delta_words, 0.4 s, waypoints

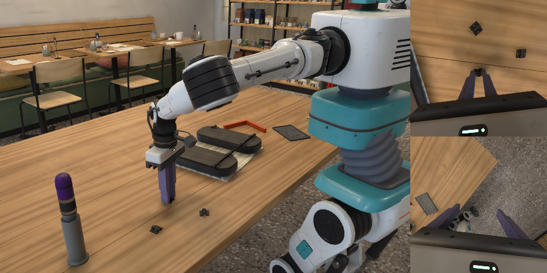R 733 282 1379, 0 100 0, 98 0 -19, 112. L -105 550 828, 0 100 0, -43 0 -90, 21. Base. Camera 565, 0 40 92, 100 0 0

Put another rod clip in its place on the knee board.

R right 0 L right 0 close 21 B500500500
